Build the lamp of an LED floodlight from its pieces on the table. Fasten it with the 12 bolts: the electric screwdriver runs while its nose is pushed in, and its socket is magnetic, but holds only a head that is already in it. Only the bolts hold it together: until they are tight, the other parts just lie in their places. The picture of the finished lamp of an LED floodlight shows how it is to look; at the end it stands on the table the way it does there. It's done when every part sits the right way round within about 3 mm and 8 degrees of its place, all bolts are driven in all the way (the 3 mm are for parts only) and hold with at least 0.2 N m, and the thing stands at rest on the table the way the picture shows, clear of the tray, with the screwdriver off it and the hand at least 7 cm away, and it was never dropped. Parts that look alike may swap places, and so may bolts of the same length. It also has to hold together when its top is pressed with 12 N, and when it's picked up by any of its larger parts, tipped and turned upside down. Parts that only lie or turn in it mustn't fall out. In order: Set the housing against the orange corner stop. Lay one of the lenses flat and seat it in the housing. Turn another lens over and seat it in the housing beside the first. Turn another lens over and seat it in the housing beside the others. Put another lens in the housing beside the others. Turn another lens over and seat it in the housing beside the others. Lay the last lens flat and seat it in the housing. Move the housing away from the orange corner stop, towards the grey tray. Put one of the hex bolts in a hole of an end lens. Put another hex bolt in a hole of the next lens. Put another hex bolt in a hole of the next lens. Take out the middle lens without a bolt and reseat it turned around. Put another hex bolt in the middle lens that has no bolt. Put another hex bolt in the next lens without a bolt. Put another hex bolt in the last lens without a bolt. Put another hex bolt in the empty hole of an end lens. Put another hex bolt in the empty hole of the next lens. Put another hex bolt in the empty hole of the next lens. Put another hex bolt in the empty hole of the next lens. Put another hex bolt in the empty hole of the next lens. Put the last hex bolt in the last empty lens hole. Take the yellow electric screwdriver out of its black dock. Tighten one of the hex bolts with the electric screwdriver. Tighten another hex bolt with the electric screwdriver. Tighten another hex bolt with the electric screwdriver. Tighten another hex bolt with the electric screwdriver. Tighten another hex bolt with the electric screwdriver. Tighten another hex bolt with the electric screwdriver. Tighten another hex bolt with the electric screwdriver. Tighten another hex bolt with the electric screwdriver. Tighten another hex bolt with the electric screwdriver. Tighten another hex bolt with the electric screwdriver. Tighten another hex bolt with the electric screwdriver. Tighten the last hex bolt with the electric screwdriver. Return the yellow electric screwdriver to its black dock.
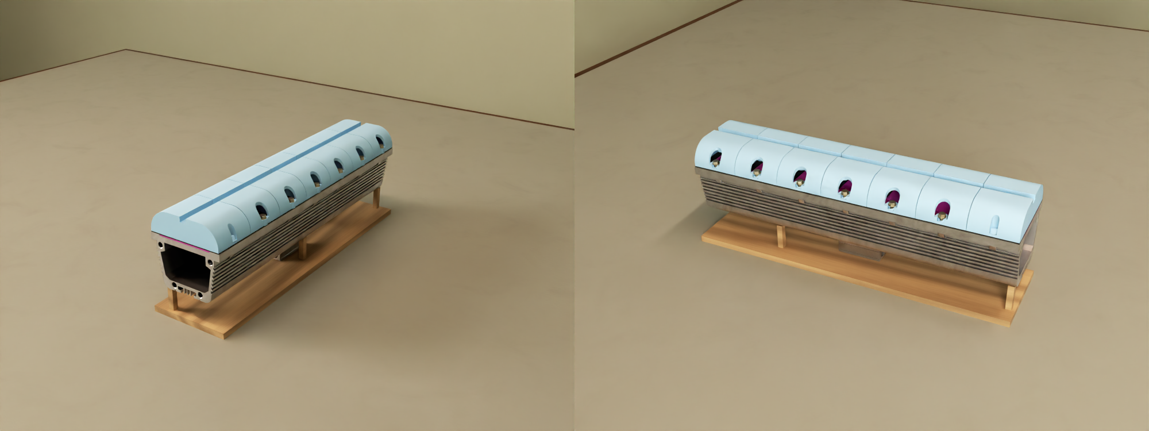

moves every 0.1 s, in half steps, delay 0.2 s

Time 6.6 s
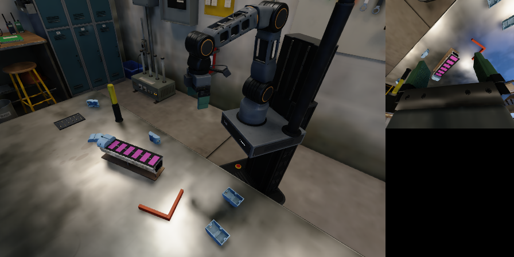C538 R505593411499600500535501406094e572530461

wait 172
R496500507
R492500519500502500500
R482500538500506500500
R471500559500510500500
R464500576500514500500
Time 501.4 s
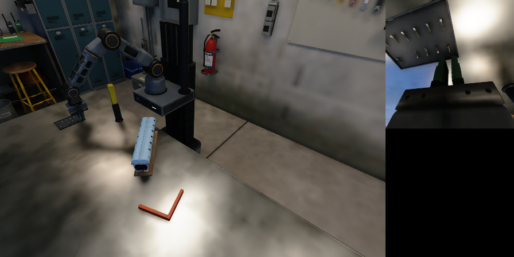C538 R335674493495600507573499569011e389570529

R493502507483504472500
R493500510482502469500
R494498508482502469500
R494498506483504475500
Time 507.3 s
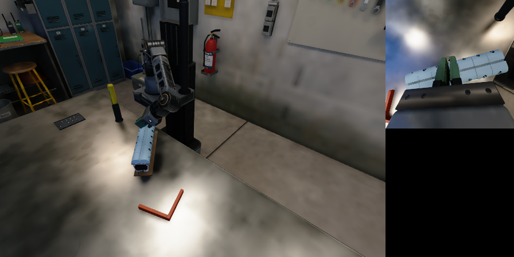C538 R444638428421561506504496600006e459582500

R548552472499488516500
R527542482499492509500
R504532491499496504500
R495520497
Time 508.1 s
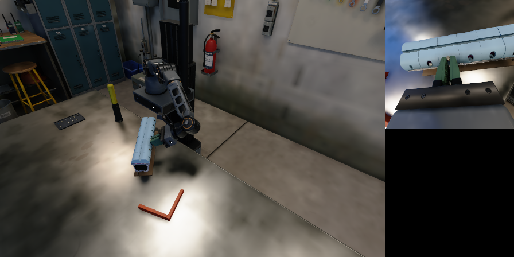C538 R456654420413549496494497600006e467601495

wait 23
R500500500
R500504500
R500510500
R500512500
R500510500
R500506500
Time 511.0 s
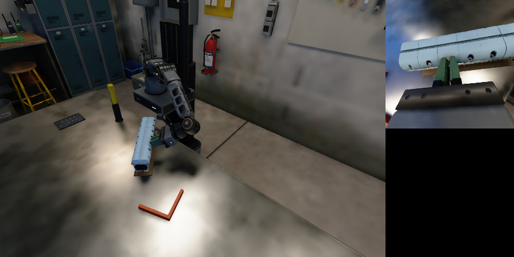C538 R456655420413549496494497600006e467602495

R500506500
R500506500
R500506500
hold
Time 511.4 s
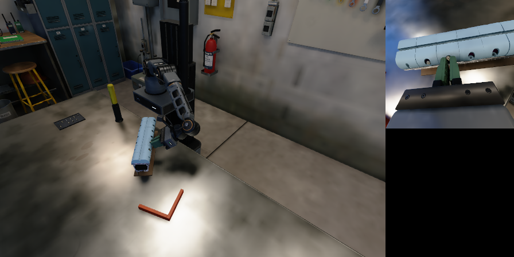C538 R456657420413549496494497600006e467603495

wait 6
R500500500500500500514
R500500500500500500505
hold
hold
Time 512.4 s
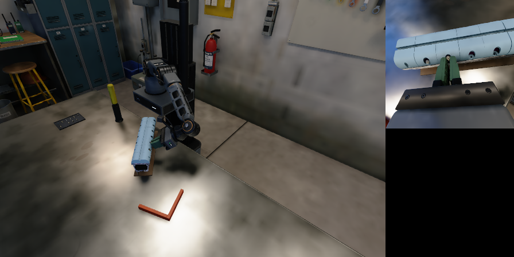C538 R456657420413549496494497600006e467604495

hold
hold
hold
hold
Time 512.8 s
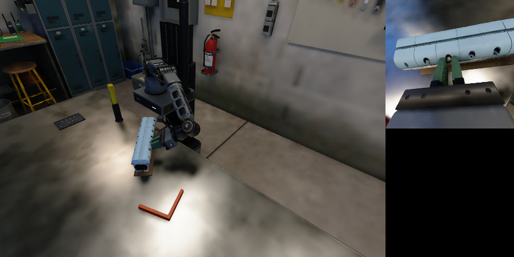C538 R456657420413549496494497600011e467604495

hold
hold
hold
hold
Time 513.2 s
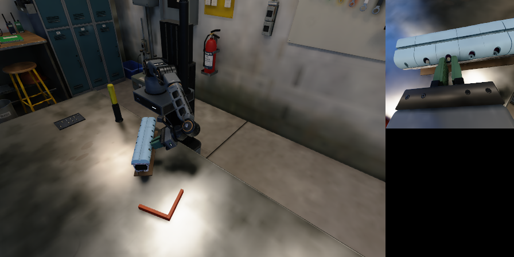C538 R456657420413549496494497600011e467604495

hold
hold
hold
hold
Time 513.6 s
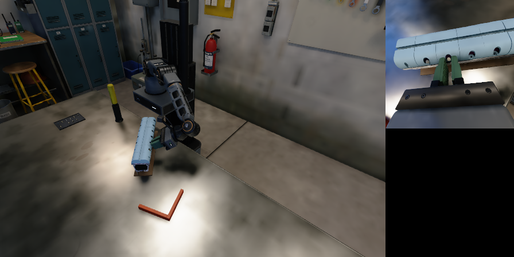C538 R456657420413549496494497600011e467604495

hold
hold
hold
hold
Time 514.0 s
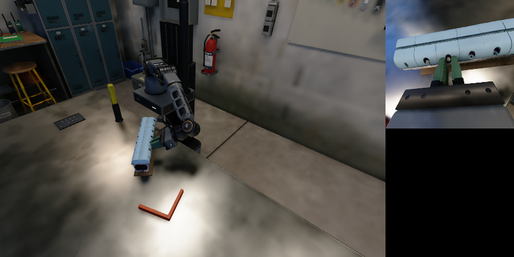C538 R456657420413549496494497600011e467604495

hold
hold
hold
hold
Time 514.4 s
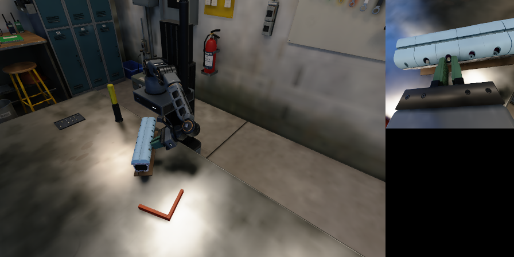C538 R456657420413549496494497600011e467604495

hold
hold
R502492501
R504480501
R497466505499502497500
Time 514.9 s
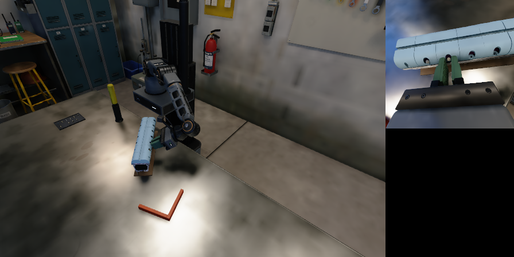C538 R456657420413549496494497600011e467603495

R481454511499504494500
R462440518500504493500
R450432524499506490500
R442428526501508488500
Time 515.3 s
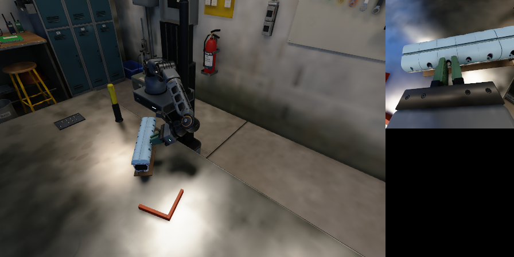C538 R453649422414551497496498600011e464592497

R441430528501508488500
R435434529501508488500
R428440532499510487500
R425448534499510487500
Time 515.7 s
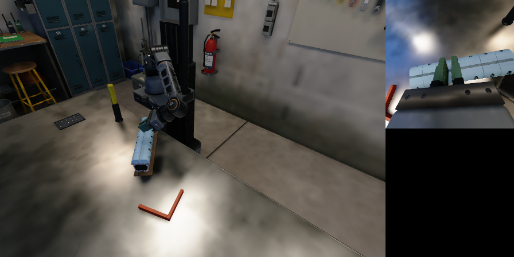C538 R441634427419558502500498600011e455575504

R423454536499510487500
R418458537498512484500
R415466537498512484500
R415472537498510484500
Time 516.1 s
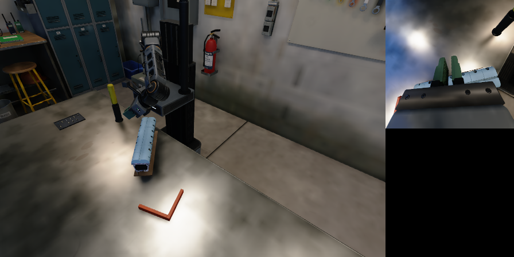C538 R424622435425566507508499600011e445563512

R415478537498510484500
R412484538497512486500
R414490539496512485500
R413496541497512483500
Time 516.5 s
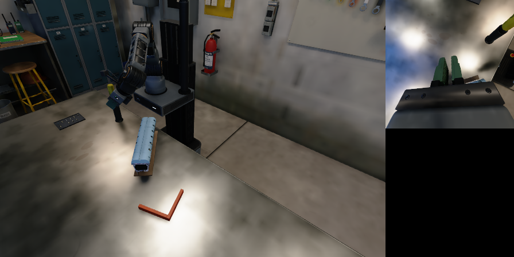C538 R404617444435575511516499599011e436556520

R411504539497512483500
R412512535496510485500
R411514537494510487500
R412520538494510487500
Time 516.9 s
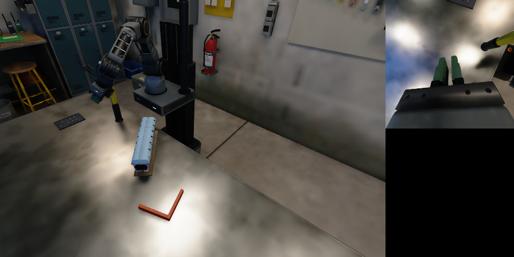C538 R385617452446583515524499597011e427553525

R412526538496510485500
R415534537496510485500
R419536535494510487500
R422542534494510487500
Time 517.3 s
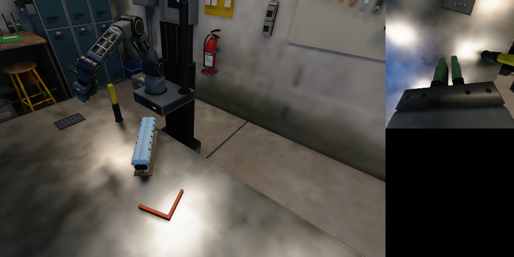C538 R365622461457589515532499595011e419554527

R423546536494510487500
R426550535493510488500
R427552531495510489500
R428558529495508489500
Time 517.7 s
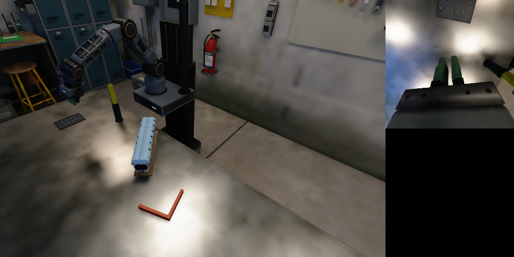C538 R348632468467593514539500592011e408558526

R432562529494508491500
R437566530494508491500
R440572529494506491500
R443576527494506491500
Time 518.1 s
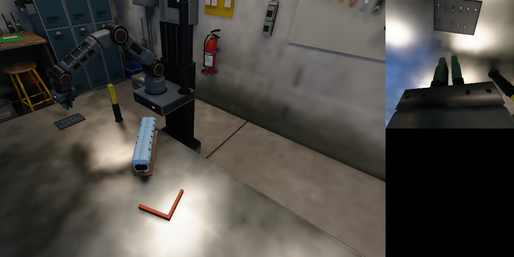C538 R332645475476596512545500589011e397566525

R446576524494506491500
R450576522496506492500
R452574521496506495500
R465558517495504497500
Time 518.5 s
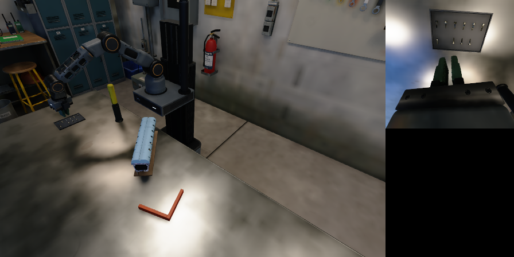C538 R320662481484598509549500587011e385577524

R478536512497502498500
R487518506498502499500
hold
hold
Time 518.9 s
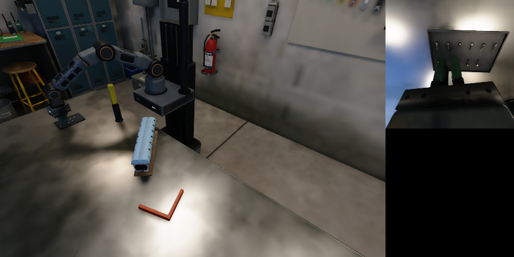C538 R313673484487599507552501586011e380585524

hold
hold
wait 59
R499500502498502496500
R496500502494504491500
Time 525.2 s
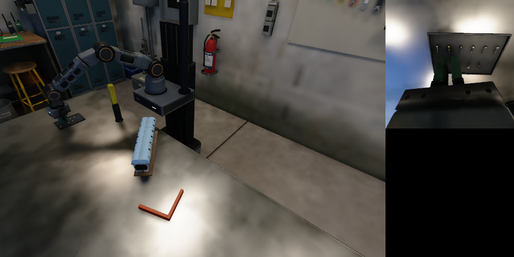C538 R313674484487599507552501586011e380585524

R494500506488506482500
R493502507484508477500
R490502508481510475500
R490502508480512472500
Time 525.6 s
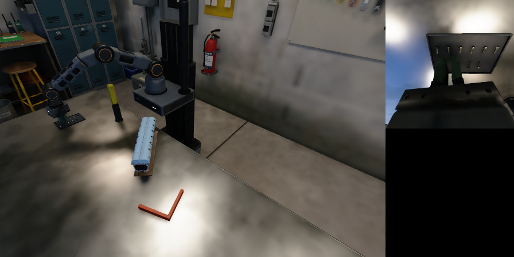C538 R312674485497600501555501584011e376588527

R490500508480512472500
R491500506481510475500
R492500504484508480500
R494502506489506483500
